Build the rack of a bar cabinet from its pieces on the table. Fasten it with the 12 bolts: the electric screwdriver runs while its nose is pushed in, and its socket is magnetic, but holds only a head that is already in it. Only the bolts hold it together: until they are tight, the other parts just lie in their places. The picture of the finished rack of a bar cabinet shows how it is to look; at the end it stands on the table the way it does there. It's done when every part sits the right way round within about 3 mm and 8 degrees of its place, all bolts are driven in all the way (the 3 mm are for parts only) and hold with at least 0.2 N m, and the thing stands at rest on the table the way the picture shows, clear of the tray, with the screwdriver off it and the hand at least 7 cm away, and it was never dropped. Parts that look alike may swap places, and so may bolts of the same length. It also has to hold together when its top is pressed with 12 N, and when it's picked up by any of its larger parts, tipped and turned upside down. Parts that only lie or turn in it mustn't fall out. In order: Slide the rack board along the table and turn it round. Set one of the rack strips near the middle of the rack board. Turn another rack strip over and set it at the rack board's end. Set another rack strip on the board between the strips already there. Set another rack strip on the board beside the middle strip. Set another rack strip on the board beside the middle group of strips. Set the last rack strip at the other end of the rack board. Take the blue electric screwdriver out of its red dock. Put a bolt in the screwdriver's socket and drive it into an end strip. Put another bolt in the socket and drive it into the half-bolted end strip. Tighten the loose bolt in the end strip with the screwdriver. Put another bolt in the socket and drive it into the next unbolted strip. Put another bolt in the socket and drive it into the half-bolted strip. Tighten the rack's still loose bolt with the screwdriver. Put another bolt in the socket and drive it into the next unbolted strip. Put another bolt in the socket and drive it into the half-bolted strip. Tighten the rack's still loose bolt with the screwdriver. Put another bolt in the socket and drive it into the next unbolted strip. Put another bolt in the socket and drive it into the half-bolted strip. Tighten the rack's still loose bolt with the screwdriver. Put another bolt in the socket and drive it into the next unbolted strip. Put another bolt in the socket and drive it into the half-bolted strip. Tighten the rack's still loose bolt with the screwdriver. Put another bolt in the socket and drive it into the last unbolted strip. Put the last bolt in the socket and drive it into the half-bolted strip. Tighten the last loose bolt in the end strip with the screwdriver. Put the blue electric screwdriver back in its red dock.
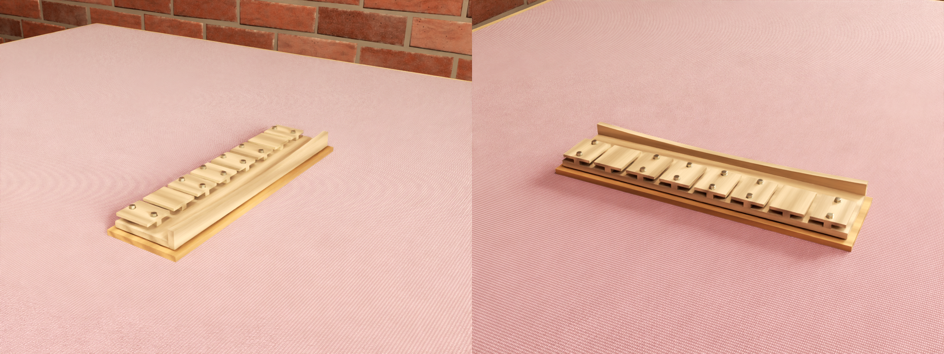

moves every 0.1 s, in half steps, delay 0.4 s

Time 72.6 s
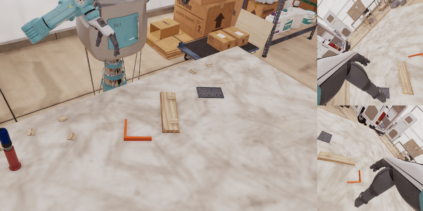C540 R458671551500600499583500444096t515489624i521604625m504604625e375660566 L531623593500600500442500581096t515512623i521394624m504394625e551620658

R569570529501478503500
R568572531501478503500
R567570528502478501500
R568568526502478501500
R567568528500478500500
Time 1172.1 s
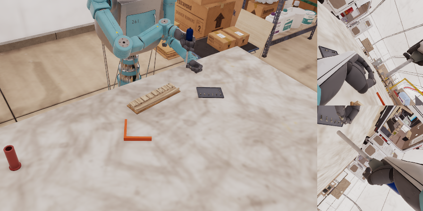C540 R555689596516505401599502516000t537563603i519534573m505533572e468693596 L562732615441476423421502561000t518461606i519448608m507456570e532732725

hold
hold
hold
hold
hold
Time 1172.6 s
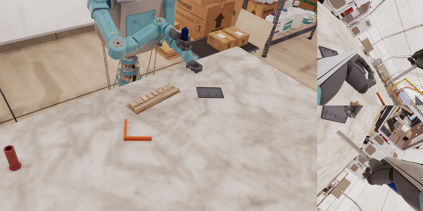C540 R549686592516505401599502516000t537563603i519534573m505533572e463692592 L562732615441476423421502561000t518461606i519448608m507456570e532732725

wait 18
Rm499511485
hold
Rm500511485
hold
hold
hold
hold
hold
hold
hold
hold
hold
hold
hold
L501500503500504496500
L504500505504508489500e536496513
L508502507507518479500
L509504509511526467500
L509512512515532456500
L509516512519536449500e605468513
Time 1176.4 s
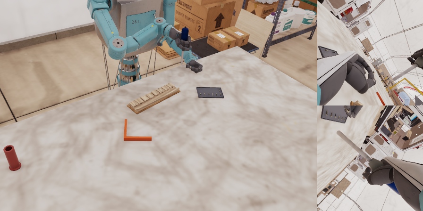C540 R549686592516505401599502516000t537563603i519534573m505533572e463692592 L561732615440477424421502562000t518461606i519448608m507456570e533732725

L509522512525532443500
Rm501511485 L505526512528528440500
L501526510529520439500
L500526509529514436500
L497528510531508435500
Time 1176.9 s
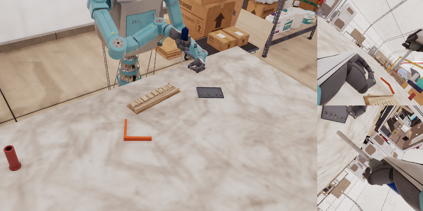C540 R549686592516505401599502516000t537563603i519534573m505533572e463692592 L563735618420508440442516580000t518461606i519448608m507456570e554727728

L496530511533502436500
Rm500511485 L496532511536496440500e516488493
L496534511536488442500
L495534509537478445500
L498536508537468450500
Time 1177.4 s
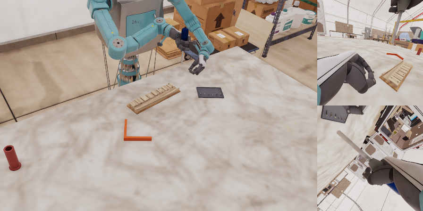C540 R549686592516505401599502516000t537563603i519534573m506533572e463692592 L563745622433565464467517593000t518461606i519448608m507456570e575715732

L499534506533466457500
L499534506527468464500
L498532503519474474500
L498530503511482483500
L499524502507492492500
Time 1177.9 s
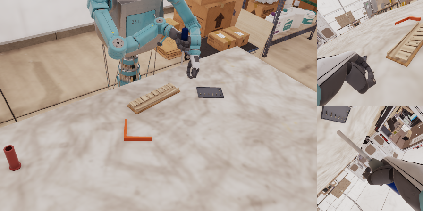C540 R549686592516505401599502516000t537563603i519534573m506533572e463692592 L564756626478597487459503591000t518461606i519448608m507456570e572718727

L499518502
L500510500501500498500
L500506500
Lt500499500
hold
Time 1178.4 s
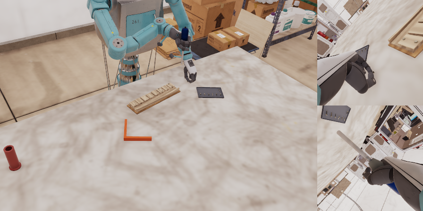C540 R549686592516505401599502516000t537563603i519534573m506533572e463692592 L564764627499600500442500581000t518461606i519448608m507456570e563724719

hold
hold
hold
hold
hold
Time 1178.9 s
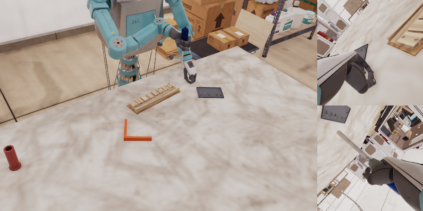C540 R549686592516505401599502516000t537563603i519534573m506533572e463692592 L565765627500600500442500581000t518461606i519448608m507456570e563724719

hold
L500502500
Ri503512482m499511485
Lt500499500
Lt500499500i500501500
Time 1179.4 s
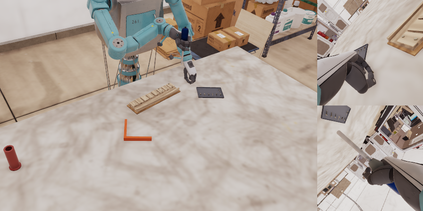C540 R549686592516505401599502516000t537563603i519534573m506533572e463692592 L564765627500600500442500581000t517461606i519448608m507456570e563724719

Rm500511485 Lt500501500i500499500
Lt500502500i500498500
Lt500503500i500497500
Lt500503500i499497500
Li499497500
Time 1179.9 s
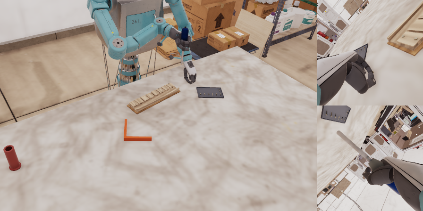C540 R549686592516505401599502516000t537563603i520534573m505533572e463692592 L565765627500600500442500581000t517461606i519448608m507456570e563724719

Lt500501500i499497500
hold
Lt500499500
hold
Rm501511485
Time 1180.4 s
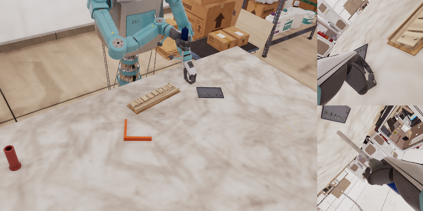C540 R549686592516505401599502516000t537563603i520534573m505533572e463692592 L564765627500600501442500581000t517464606i519445607m506456570e563724719

hold
L500496500i500501500
L502488501
L503478504i500499500m500500501
Rm500511485 L504468505t500501500m500500502
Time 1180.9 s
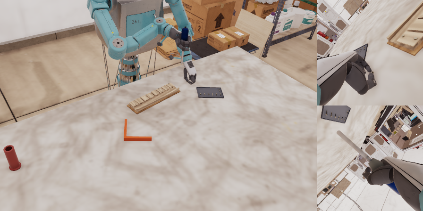C540 R549686592516505401599502516000t537563603i520534573m505533572e463692592 L564765627500600501442500581000t517464606i519443607m506456570e563724719

L505462507m500500502
Ri502512482 L506462510m500500502
L505468512m500500502
L507478513
L504490509
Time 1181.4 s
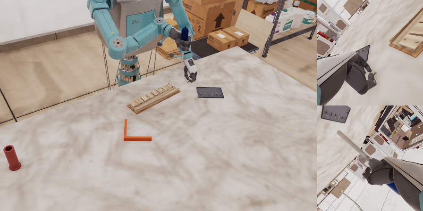C540 R549686592516505401599502516000t537563603i520534573m506533572e463692592 L565761628500600500442500581000t517464606i519443607m507456571e564724719

hold
hold
hold
hold
hold
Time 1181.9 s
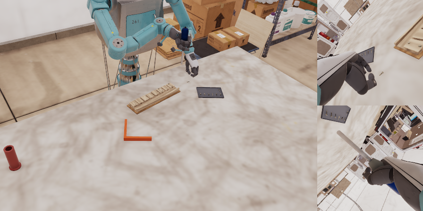C540 R549686592516505401599502516000t537563603i519534573m506533572e463692592 L566754630500600500442500581000t517464606i519442607m507457574e566723720

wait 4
Rm499511485
hold
hold
Rm500511485
hold
L500502500
L498508499
L497518496
L498526492
L496532491
Rm501511485 L495532493
L497528494
L497522496
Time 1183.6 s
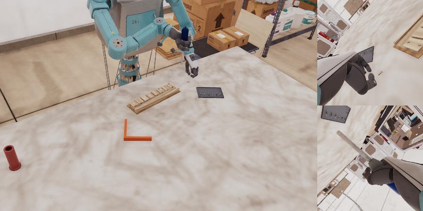C540 R549686592516505401599502516000t537563603i519534573m505533572e463692592 L566756630500600501442500581000t517464606i519442607m507457574e565723720

L498516499
L498512499
Ri502513482m500511485 L498508499
L499506502
hold
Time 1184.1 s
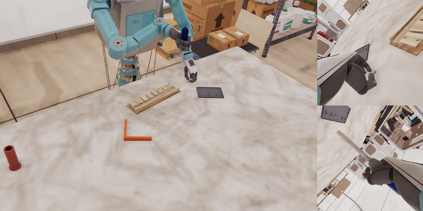C540 R549686592516505401599502516000t537563603i519534573m506533572e463692592 L565763628500600501442499581000t517464606i519442607m507457574e563724720

Li500500501
hold
hold
hold
L500504500500502500500
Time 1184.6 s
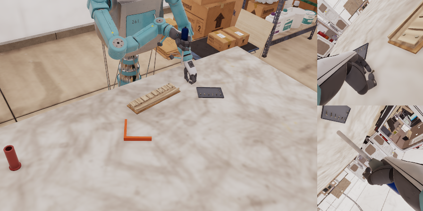C540 R549686592516505401599502516000t537563603i519534573m506533572e463691592 L565765628500600500442500581000t517464606i519442608m507457574e562724720

Li499500501
Lt500496500i500504501
hold
Li500505500
L498504503t501497500i501505499
Lt500497500
Lt500499500i500501500
Lt500499498i500502499
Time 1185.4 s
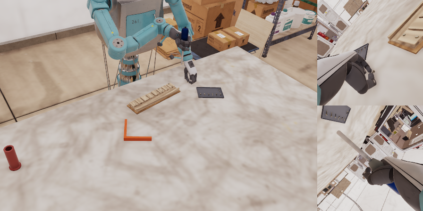C540 R549686592516505401599502516000t537563603i519534573m506533572e463692592 L565765628500600500443500582000t517462606i519444608m507457574e563724720

Lt500498497i500503498m500500497
hold
Lt501497499m500500497
Lm500500497
Lm500500497
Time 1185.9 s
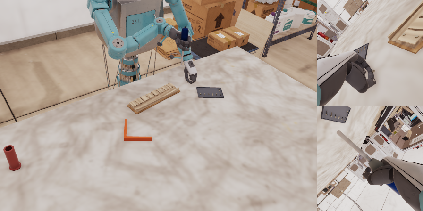C540 R549686592516505401599502516000t537563603i519534573m506533572e463692592 L565765628500600500443500582000t517460607i519447608m507457574e563724720

L499500502t500498499i500503499m500500497
Ri503513483 L500498500i500502499
L500490500t500499499
L499484497t500499500m500500501e509494496
L501482498
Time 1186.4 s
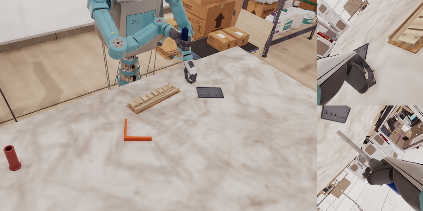C540 R549686592516505401599502516000t537563603i519534573m506533572e463692592 L565765628500600500443500582000t518460606i519447607m507456569e563724721

L500486500i500502500
L500492500m500500501
hold
hold
Lm500500501
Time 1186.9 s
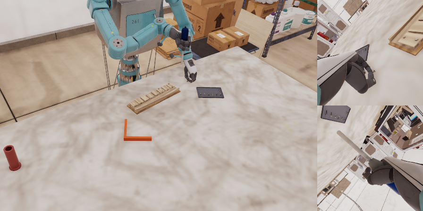C540 R549686592516505401599502516000t537563603i520534573m506533572e463691592 L565762628500600500443500582000t518460606i519447608m507456568e564723720

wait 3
Li500501499
Ri502512482
hold
Rm499511485
hold
hold
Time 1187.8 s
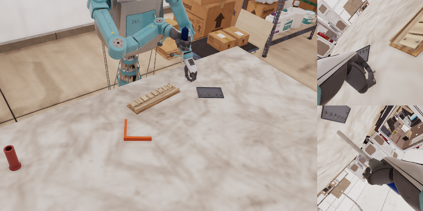C540 R549686592516505401599502516000t537563603i520534573m506533572e463691592 L565761628500600500443500582000t518461606i519448608m507457569e564723720

Rm500511485
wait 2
L500498500501500503500
R501496503 L501490498500502512500
R503490504 L502482497502508522500
R505486507m501511485 L505474496500514537500
R507484513 L506464494499516552500
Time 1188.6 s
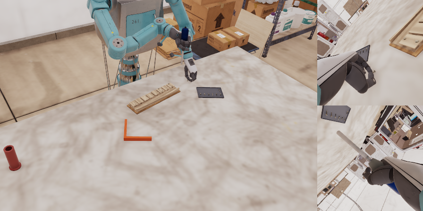C540 R549686592516505401599502516000t537563603i519534573m505533572e463691592 L565761628500600500443500582000t518460606i519448608m507457569e564723720

R509482517 L506456490494518565500
R512482520501498498500 L507452488487518573500
R512486523501494498500 L508452490477512574500
R511490525500492500500 L507452492468504574500i501502499
R512492527502490501500 L506454494463496571500
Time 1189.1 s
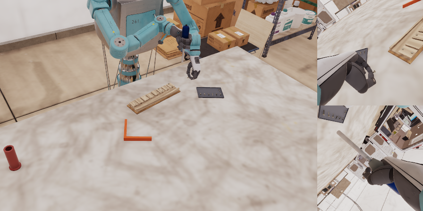C540 R550683594516505401599502516000t537563603i519534573m506533572e465691592 L565755627469595502454483587000t518460606i519448608m507457569e570720719

R514492528502490501500m500511485 L504456493458490568500
R515492527501490498500 L499462493455482564500e436540508
R513494526501488498500 L495468493455472560500
R513494526502488501500e509492500 L488478489457466556500
R513494526502490501500 L485488482459462553500
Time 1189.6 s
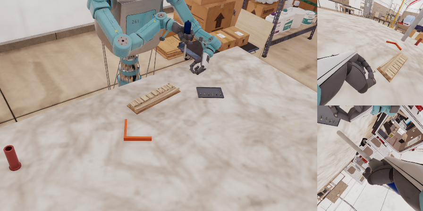C540 R554681601522505403598502522000t537563603i519534573m506533572e469690594 L564741624418555484472484595000t518460606i520448608m507456570e572719721

R512494523500492500500 L482498479465462547500e405528491
R510496519502492501500 L484504480472466537500e429516497
R507496513502494501500 L488506484484474525500e455508498
R502496508 L492506489490484515500e475504500
hold
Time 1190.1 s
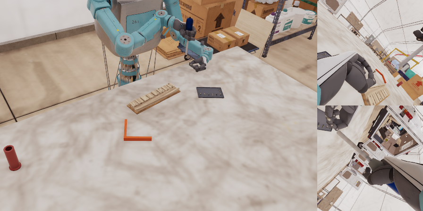C540 R558679608531504405595501531000t537563603i519534573m506533572e471689595 L562732619414496449449502586000t518460606i520448608m507456570e551729721

R502498501 L498500499499498502500
L500498500
Ri503513482
hold
hold
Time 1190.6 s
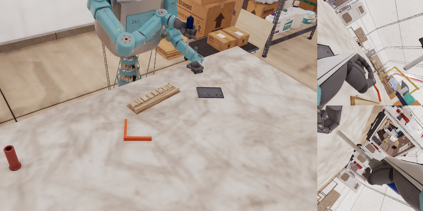C540 R559678610534504406594502534000t537563603i519534573m506533572e473688596 L561732615426476438435502576000t518460606i520448608m507456570e540731720

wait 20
Ri502513482
hold
hold
hold
Rm499511485
hold
hold
Rm500511485
hold
hold
hold
hold
hold
Rm501511485
hold
hold
hold
hold
hold
hold
hold
hold
Rm500511485
hold
R500500500
R499504497502502501500 L500500500500498500500
R502510492502506501500 L500500500500494500500e498500508
R507516488501512498500 L499500502500490500500
R510520483501516498500 L499502502500486500500e485500515
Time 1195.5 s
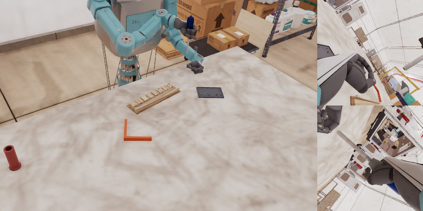C540 R559678610534504406594502534000t537563603i519534573m506533572e473688596 L561732615426476437435502576000t518460606i520448608m507456570e540731721

R511526481502518501500 L499500502500482500500e483500518
R511528476502520501500i503513482 L497500501500480500500e479502518
R510528478502520501500e518494512 L497500501500480500500
R507526483502516501500e516484504 L499500502499484502500
R506520490 L499498502500488500500
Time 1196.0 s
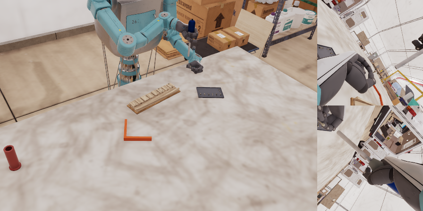C540 R561682607525504403597501525000t537563603i519534573m506533572e474690598 L561732615431476431429502570000t518460606i520448608m507456570e538732723

R503518495502504501500 L499500502500492500500
R501512498
R500510500
R500506500
R500504500
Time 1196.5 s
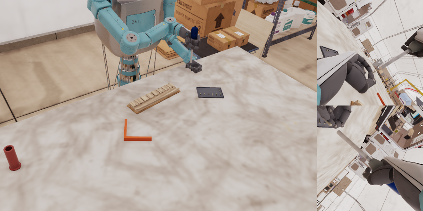C540 R562689602512504401599502512000t537563603i520534573m506533572e478689601 L561732615442476422419502559000t518460606i520448608m507456570e531732725

hold
hold
R499498502
hold
hold
